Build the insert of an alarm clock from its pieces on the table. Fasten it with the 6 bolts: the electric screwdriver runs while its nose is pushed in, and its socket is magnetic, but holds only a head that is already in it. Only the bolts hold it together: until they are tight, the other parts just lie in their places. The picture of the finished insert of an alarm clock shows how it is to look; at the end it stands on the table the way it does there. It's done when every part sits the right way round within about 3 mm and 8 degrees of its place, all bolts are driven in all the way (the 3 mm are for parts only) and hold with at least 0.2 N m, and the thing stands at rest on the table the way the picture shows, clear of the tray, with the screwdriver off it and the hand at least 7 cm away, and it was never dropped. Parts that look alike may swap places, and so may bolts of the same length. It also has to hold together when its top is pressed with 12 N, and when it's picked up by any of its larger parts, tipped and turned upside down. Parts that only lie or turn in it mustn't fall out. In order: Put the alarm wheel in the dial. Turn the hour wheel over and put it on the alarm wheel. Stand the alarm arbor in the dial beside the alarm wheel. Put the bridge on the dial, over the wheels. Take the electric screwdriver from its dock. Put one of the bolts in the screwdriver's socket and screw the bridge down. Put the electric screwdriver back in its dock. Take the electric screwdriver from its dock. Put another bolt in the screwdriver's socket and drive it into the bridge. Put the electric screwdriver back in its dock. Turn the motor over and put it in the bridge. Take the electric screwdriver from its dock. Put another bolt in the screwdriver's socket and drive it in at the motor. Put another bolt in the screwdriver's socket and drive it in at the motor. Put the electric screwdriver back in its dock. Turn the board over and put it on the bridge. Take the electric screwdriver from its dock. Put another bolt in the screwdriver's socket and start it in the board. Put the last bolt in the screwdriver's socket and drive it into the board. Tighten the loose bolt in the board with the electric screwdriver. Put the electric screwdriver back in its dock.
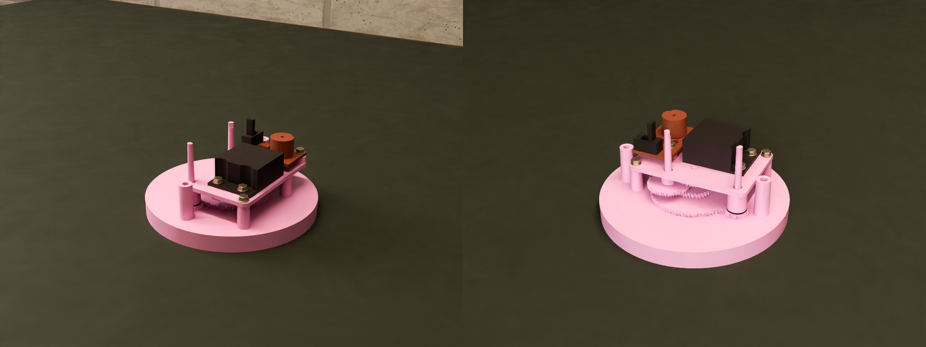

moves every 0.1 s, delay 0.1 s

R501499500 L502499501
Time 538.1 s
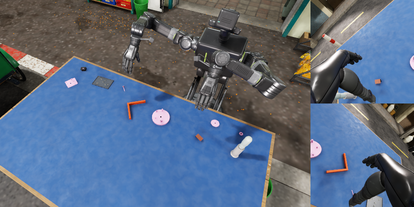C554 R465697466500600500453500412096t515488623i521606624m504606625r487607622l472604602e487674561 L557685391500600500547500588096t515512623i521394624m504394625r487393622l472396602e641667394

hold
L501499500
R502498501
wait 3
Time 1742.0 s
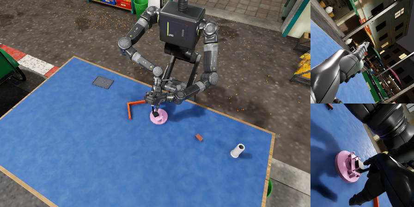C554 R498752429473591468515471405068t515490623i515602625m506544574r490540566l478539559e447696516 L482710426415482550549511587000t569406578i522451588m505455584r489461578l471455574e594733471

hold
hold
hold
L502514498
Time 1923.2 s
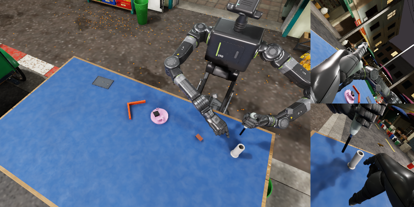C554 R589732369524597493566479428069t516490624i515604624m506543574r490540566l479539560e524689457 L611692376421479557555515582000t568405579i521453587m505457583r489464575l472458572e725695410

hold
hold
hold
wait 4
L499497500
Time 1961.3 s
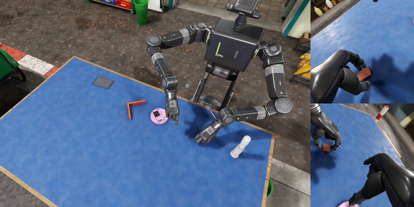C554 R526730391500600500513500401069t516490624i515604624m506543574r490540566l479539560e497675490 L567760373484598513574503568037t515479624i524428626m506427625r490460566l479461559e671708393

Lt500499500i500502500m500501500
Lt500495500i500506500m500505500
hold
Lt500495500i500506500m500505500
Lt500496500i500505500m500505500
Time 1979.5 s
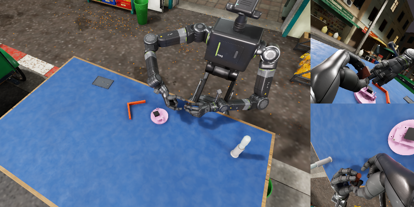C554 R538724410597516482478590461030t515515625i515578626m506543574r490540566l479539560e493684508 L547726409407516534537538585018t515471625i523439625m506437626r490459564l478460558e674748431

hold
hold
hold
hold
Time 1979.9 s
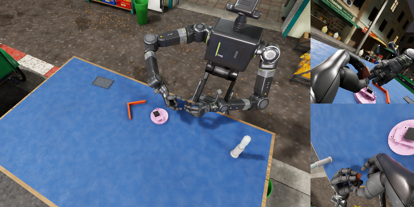C554 R538724410597516482478590461030t515515625i515578626m506543574r490540566l479539560e493684508 L547726409407516534537538585018t515471624i523439625m506437626r490459565l478460558e674748431

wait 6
R502499500500500501500
R504498501500501503500
R505498501501502504500e499491501
R505498501501503504500
R506499501501503504500
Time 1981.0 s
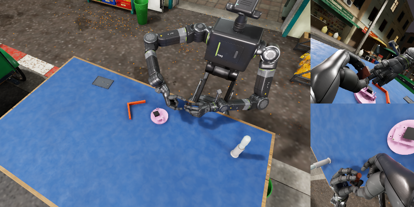C554 R539724410596520480473589463030t515515625i515578626m506543574r490540566l479539560e492681508 L547726409407516534537538585018t515471624i523439625m506437626r490459565l478460558e674747431

R506499501501502505500
R506499500501502504500
R507499499501501503500
R508500499
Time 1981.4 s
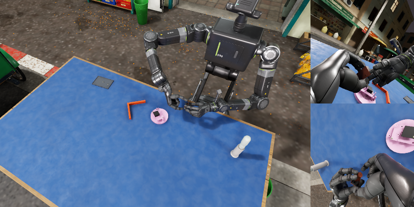C554 R541725410594526477467588465030t515515625i515578626m506543574r490540566l479539560e492679508 L547726409407516534537538585018t515471624i523439625m506437626r490459565l478460558e674747431

R509501499
R508501499
R505500500
hold
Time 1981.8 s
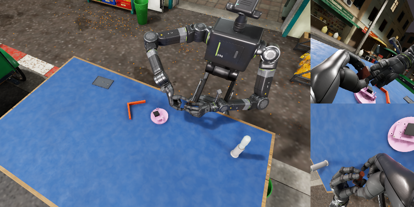C554 R544725410594526478467588465030t515515625i515578626m506543574r490540566l479539560e492679507 L547726409407516534537538585018t515471624i523439625m506437626r490459565l478460558e674747431

hold
Rt500506500i500495500
hold
Rt500506500i500494500
Rt500505500i500494500
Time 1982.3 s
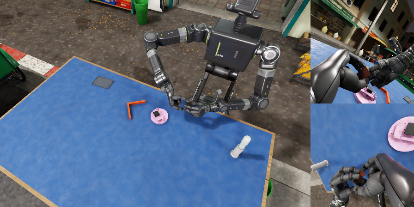C554 R544725410594526478467588465023t515521625i515574626m506543574r490540566l479539560e492679507 L547726409407516534537538585018t515471624i523439625m506437626r490459565l478460558e674747431

Rt500503499i500496499
Rt500505499i500494499m500500497r500500497l500500498
hold
Rt500507499i500493499m500500497r500500497l501500497
Ri501493499m500500497r500500497
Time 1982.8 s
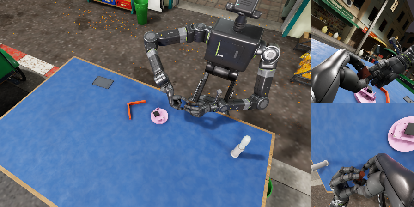C554 R544725410594526478467588465021t515522624i515573626m506543571r490540563l479539557e492680507 L547726409407516534537538585018t515471624i523439625m506437626r490459565l478460558e674747431

Rm500500497l501500498
Rm500500497r500501498l500500498
Rr500501498
Rm500501498l500501498
Rr499501499
Rl500501499
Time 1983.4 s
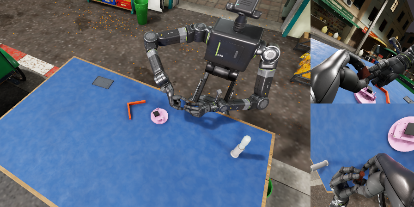C554 R544725410594526478467588465022t515522624i515573626m506544566r490541559l478541554e492680507 L547726409407516534537538585018t515471624i523439625m506437626r490459565l478460558e674747431

hold
hold
hold
hold
Rt501506499
hold
hold
hold
Rt500506499
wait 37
Lt500499500m500501500
Lt501500500m500501500
Lt500501500i500499500m500499500
Lt500502500i500498500m500498500
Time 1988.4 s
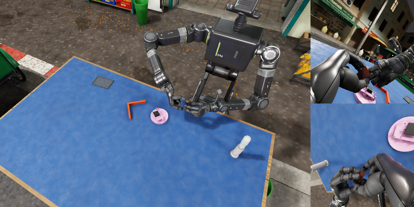C554 R544725410594526478467588465022t515522624i515573626m506544566r490541559l478541554e492679507 L547726409407516534537538585020t516472624i523439625m506436626r490459565l478460558e674747431

Lt500503500i500497500m500497500
Lt500503500i500496500m500496500
Lt500508500i500489500m500491500r500500501l500500501
Lt500512500i500485500m500488500
Lt500509500
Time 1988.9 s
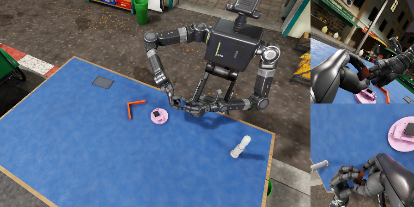C554 R544725410594526478467588465022t515522624i515573626m506544566r490541559l478541554e492679507 L547726409407516534537538585033t515478624i523431625m506429626r490459565l478460559e674747431

Lm500495499l501501501
Lt500501500
hold
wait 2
L504498499
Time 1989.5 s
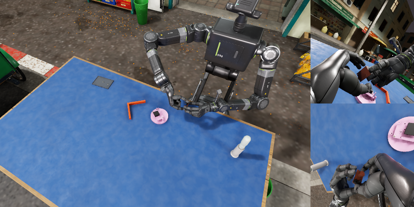C554 R544725410594526478467588465022t515522624i515573626m506544566r490541559l478541554e492679507 L547726409407516534537538585048t515485624i523421625m506422625r490459566l479461560e674747431

L511496496
L516495494
L518496494
R500499500500500502500 L515498495499500499500
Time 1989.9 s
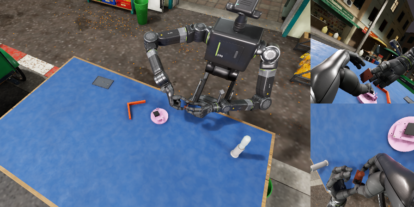C554 R544725410594526478467588465022t515522624i515573626m506544566r490541559l478541554e492679507 L552725407407516534537538585048t515485624i523421625m506422625r490459566l479461560e679746429

R498500500500500504500 L508499496498501498500
R495501500501499507500 L502500495497502495500
R491502499501499511500 L500502494496502493500
R487503499501498515500 L500502493495502490500
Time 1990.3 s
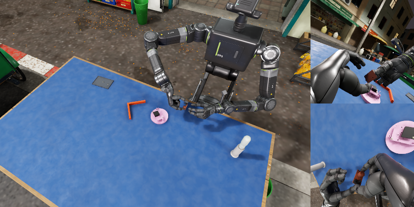C554 R540727409590538479457583466022t515522624i515573626m506544566r490541559l478541554e492677506 L554726404410526535542538582048t515485624i523421625m506422625r490459566l479461560e682742423

R485505500501498518500 L500503492493503488500
R484505499502498519500 L500502491492504487500e503469463
R484505498502497519500 L499504490492503486500
R484504498501497519500 L499504490492503486500
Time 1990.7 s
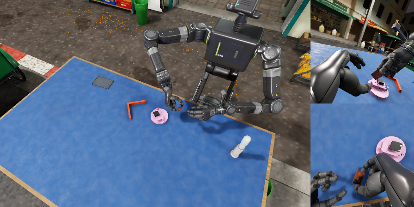C554 R533730409579559483440572466022t515522624i515573626m506544566r490541559l478541554e493673503 L553729401417544535552538576048t515485624i523421625m506422625r490459566l479461560e683731410

R484505499501498519500e503486491 L498504490492504486500
R484505500502498519500 L498503490492504486500
R485504499502498519500 L499503489492503485500
R486504499501498520500 L499505489491503485500
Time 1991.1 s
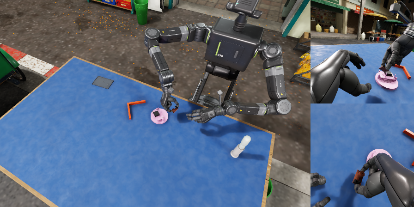C554 R525734409558580488422551465022t515522624i515573626m506544566r490541559l478541554e494668499 L552732395432566532564534568048t515485624i523421625m506422625r490459566l479461560e680717399

R486504499501498519500 L498504490491504486500
R485505499502497519500 L498504491492504486500
R485505499502497519500 L499504491492503486500e486470484
R485505499501498519500 L499504491492503486500
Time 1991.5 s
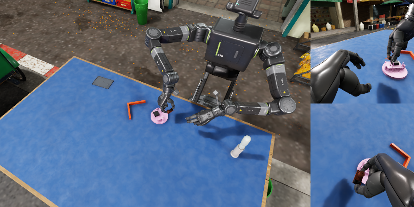C554 R518736408538592492413532463022t515522624i515573626m506544566r490541559l478541554e496666495 L552735392446580527573529562048t515485624i523421625m506422625r490459566l479461560e675705392

R485505499501498519500e506493487 L499503491492503486500
R485505499501498519500 L498503491492504486500
R485505499502497520500 L498505491492504486500
R486507499502498519500 L498507490492503485500
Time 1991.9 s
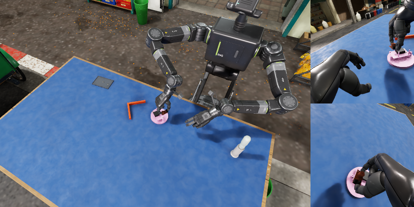C554 R510739408512599495409508460022t515522624i515573626m506544566r490541559l478541554e498664490 L552738387464591519581520555048t515485624i523421625m506422625r490459566l479461560e668695388

R488507498501498517500 L498505490491503485500
R491509499501498513500 L498505491491504486500
R495510501501499509500 L498505492492504486500
R497512501500500505500 L498505492493503487500
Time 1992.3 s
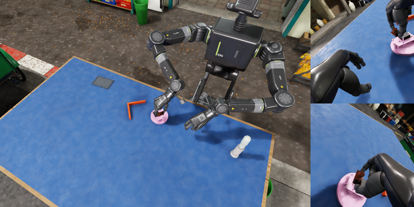C554 R505743407492600497410491458022t515522624i515573626m506544566r490541559l478541554e500665485 L551741383485599509587508549048t515485624i523421625m506422625r490459566l479461560e659688388

R498517501500500503500e502507493 L497504493493502489500
R499519501 L498504494494502491500
R500517500 L499503496496502494500
R501510500 L500499497498501497500
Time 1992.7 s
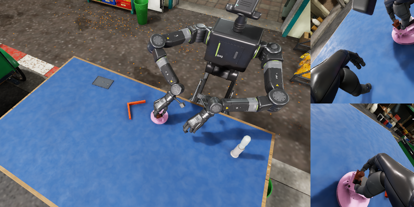C554 R504751407490599497410489458022t515522624i515573626m506544566r490541559l478541554e501669483 L551743379499600501589501546048t515485624i523421625m506422625r490459566l479461560e652686388

R502505501
L502499500
hold
hold
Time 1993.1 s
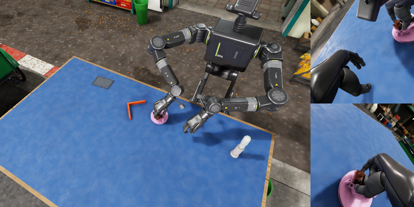C554 R504753407490599497410489458022t515522624i515573626m506544566r490541559l478541554e501670483 L551743379500600500589500545048t515485624i523421625m506422625r490459566l479461560e652686388

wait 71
R501499500500499499500
hold
R501499500
R501500500
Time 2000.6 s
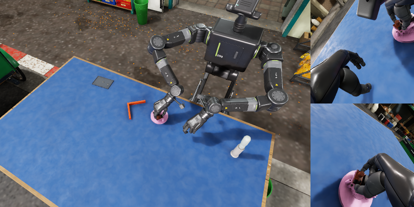C554 R504753407491600497410490457022t515522624i515573626m506544566r490541559l478541554e500670483 L551743379500600501589500545048t515485624i523421625m506422625r490459566l479461560e652686388

hold
R501500500
hold
hold
